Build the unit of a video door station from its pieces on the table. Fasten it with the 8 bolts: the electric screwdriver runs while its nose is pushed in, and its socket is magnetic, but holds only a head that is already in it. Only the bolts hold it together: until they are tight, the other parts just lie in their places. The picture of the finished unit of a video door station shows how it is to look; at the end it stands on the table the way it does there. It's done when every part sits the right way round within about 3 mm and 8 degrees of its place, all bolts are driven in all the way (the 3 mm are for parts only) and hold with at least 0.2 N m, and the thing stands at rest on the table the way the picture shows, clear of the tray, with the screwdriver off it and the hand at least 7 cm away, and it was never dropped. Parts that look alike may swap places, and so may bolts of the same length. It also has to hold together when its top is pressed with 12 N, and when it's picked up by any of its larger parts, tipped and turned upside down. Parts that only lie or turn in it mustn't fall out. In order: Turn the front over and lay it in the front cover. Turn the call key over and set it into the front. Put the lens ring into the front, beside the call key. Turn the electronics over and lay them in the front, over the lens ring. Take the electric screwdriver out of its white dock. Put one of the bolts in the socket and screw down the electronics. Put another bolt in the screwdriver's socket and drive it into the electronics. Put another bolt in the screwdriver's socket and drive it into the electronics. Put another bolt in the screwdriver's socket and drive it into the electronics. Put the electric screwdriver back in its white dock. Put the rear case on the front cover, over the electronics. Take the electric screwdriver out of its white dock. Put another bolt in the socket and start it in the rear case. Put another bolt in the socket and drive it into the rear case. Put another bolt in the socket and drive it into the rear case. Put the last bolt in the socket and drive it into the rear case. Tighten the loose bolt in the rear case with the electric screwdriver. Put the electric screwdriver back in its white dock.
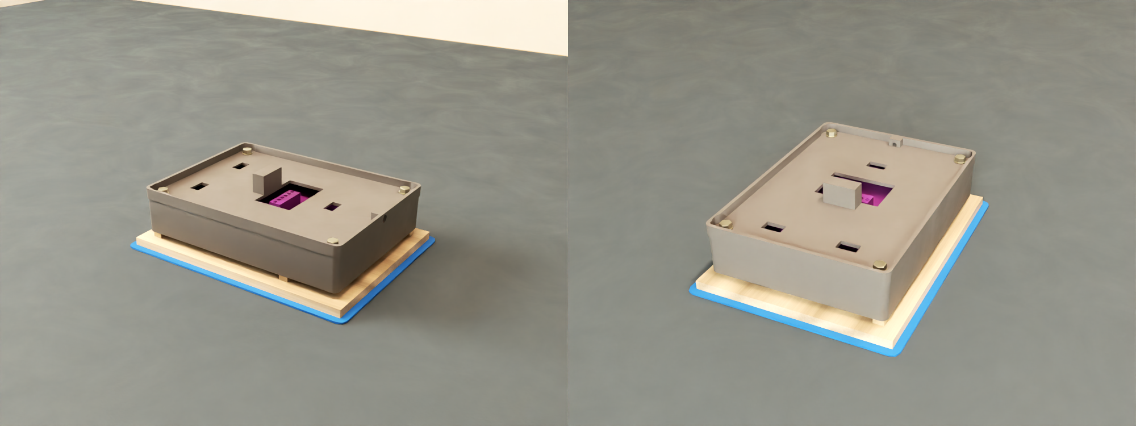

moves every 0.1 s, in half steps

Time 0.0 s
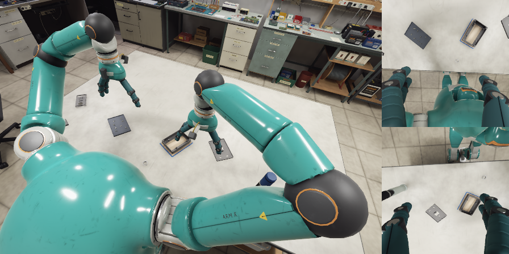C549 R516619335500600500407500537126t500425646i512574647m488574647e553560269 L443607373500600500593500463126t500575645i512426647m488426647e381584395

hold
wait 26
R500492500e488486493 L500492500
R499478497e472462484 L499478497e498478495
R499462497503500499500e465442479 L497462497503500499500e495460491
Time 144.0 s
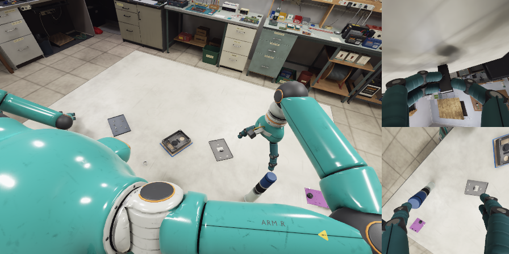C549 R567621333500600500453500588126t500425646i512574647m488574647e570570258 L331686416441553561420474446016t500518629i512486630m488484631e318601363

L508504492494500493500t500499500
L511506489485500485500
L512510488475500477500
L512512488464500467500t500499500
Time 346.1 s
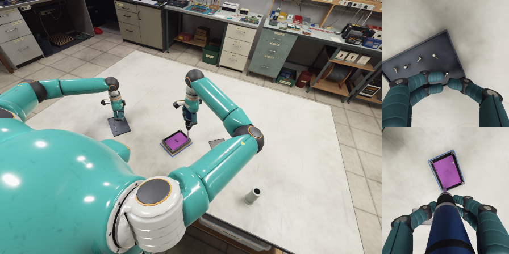C549 R510650390499600502461497592027t500477644i512521646m488521646e552601326 L411691426500600500494500600006t500512629i512489631m488489631e350618385

L501524498
L501514498
hold
L500502500
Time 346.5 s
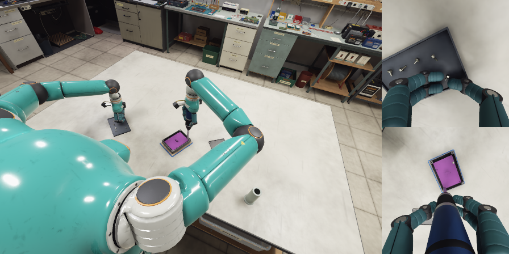C549 R510649390499600502461497592027t500477644i512521646m488521646e552601326 L412694426500600500494500600006t500512629i512489631m488489630e351620385

L500502500500498500500t500496500i500505500m500505500
hold
Lt500496500i500505500m500505500
Lt500496500i500503500m500504500
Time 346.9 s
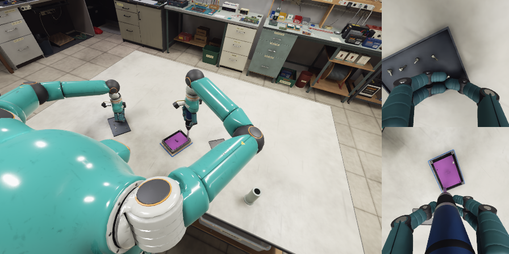C549 R510650390499600502461497592027t500477644i512521646m488521646e552601326 L412694426500600500493500600000t500508629i512494630m488494630e351620385

Lt500501500i500501500m500500501
Rm500476491 Lt500499499i500502499m500501499
Lt500497498i500503498m500503498
Li500504498
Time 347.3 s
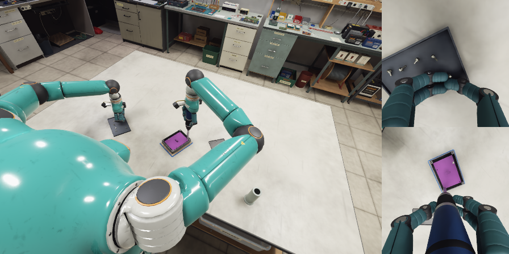C549 R510650390498600502461497592027t500477644i512521646m488521646e552601326 L412694426500600500493500600000t500506628i512496629m488496629e351620385

L500498500i500502499
L500494500t500499500i500501500m500501500
Rm500476490 L500486500
L500474500
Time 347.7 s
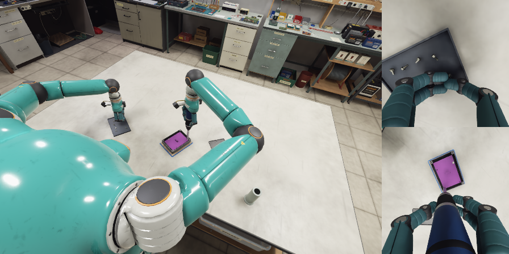C549 R510650390499600502461497592027t500477644i512521646m488521646e552601326 L412692426500600500493500600000t500506628i512496630m488496630e351619385

L500464500
L500466500t500498499
L500476500
L500488500
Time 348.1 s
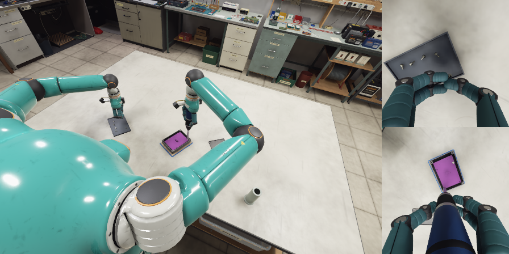C549 R510649390499600502461497592027t500477644i512521646m488521646e552601326 L412686426500600500493500600000t500506628i512496630m488496630e349616386

hold
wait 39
R500498500 L500498500
R499498502 L500490500
R501498503 L501480498501496498500
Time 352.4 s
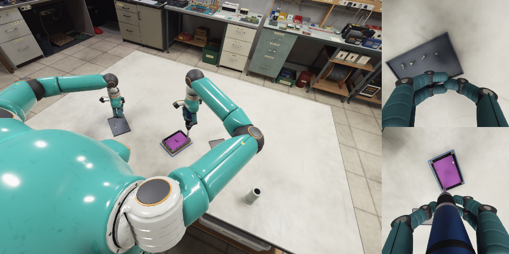C549 R510650390498600502461497592027t500477644i512521646m488521646e551601326 L412685426500600500493500600000t500506628i512496630m488496630e349616386

L504474495498488495500
R500498500 L509470495494476493500
L516470494493460491500
L522472490490446487500
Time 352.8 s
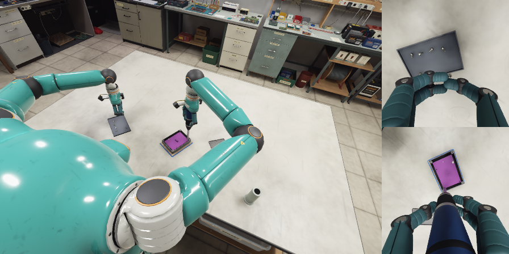C549 R510650390499600502461497592027t500477644i512521646m488521646e551601326 L414679424505600497475504597000t500506628i512496630m488496630e348614386

L525478487486436486500e491498496
L526480485483432484500
L526482485481432483500
L526482485478434484500
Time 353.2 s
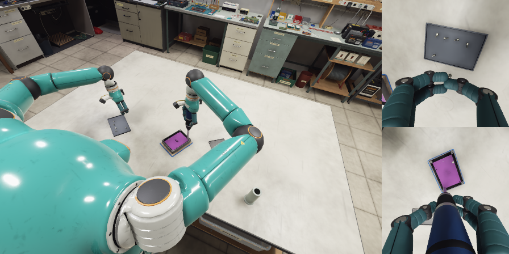C549 R510650390498600502461497592027t500477644i512521646m488521646e551601326 L420674421519598492433519572000t500506628i512496630m488496630e346615385

L528482486475434487500
L528482484470434488500
L528482486470434489500
L526482485467436491500
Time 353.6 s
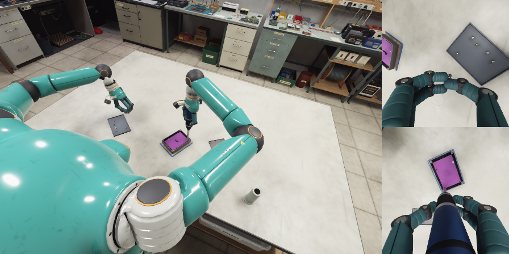C549 R510650390498600502461497592027t500477644i512521646m488521646e551601326 L426670418534593485411537526000t500506628i512496630m488496630e345617383

L526482485465436490500
L528482486464438492500
L528482486461440495500
L528482486457442493500
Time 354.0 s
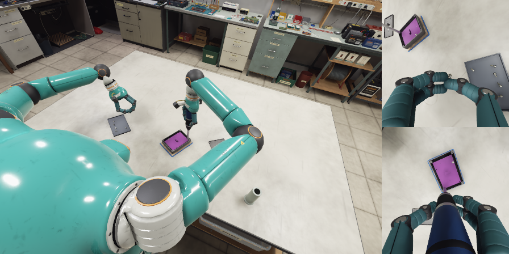C549 R510650390499600502461497592027t500477644i512521646m488521646e551601326 L433666415547586480413541472000t500506628i512496630m488496630e345620382

L528482486455442494500e498506495
L528484486454444496500i500502499
L528482486451446497500
L526484485450448496500
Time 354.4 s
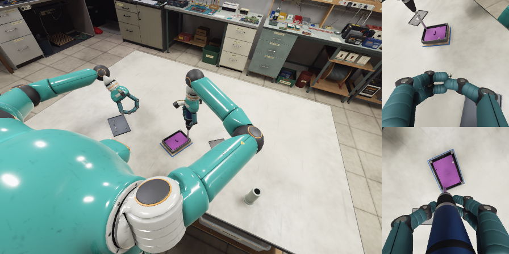C549 R510650390499600502461497592027t500477644i512521646m488521646e551601326 L439662411560576474436526427000t500506628i512496630m488496630e345622381

L528482486449450498500
L528484486446452499500
L528484486444454500500
L526484485442454499500
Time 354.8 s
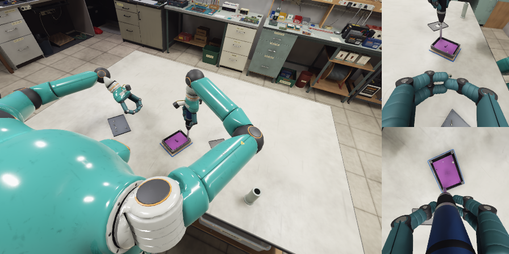C549 R510650390499600502461497592027t500477644i512521646m488521646e551601326 L445658408570564470468491406000t500506628i512496630m488496630e345625380

L526482485442458499500
L528484486439462501500e501506498
L530484486438464502500
L530488485445468503500
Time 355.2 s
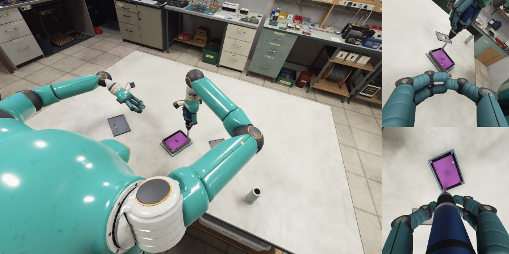C549 R510650390499600502461497592027t500477644i512521646m488521646e551601326 L452654405579551466496449414000t500506628i512496630m488496630e346626379

L534492482456476501500
L536498482467484501500
L535504484482492501500
L530508486494496500500
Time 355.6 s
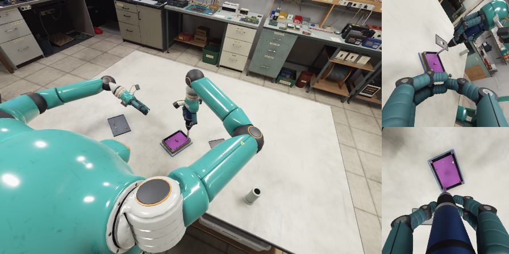C549 R510650390499600502461497592027t500477644i512521646m488521646e551601326 L460653401583543465508429430000t500506628i512497630m488496630e349629380

L522506490498498499500
L514504493
hold
hold
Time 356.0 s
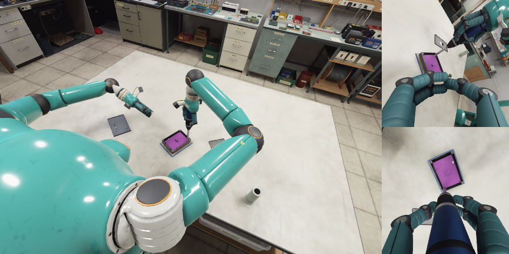C549 R510650390499600502461497592027t500477644i512521646m488521646e551601326 L463654400584542465508428431000t500506628i512497630m488496630e351631380

L500500500
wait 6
R500498500
R500502500
R500504500
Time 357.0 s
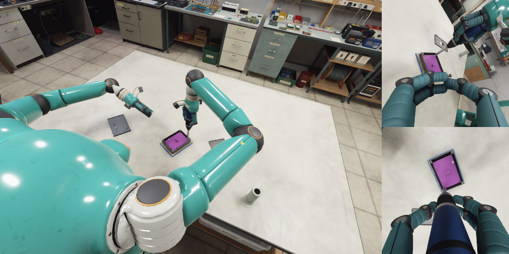C549 R510650390499600502461497592027t500477644i512521646m488521646e551601326 L463654400584542466508428431000t500506628i512497630m488496630e351631380

hold
hold
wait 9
R500496500
R500492500
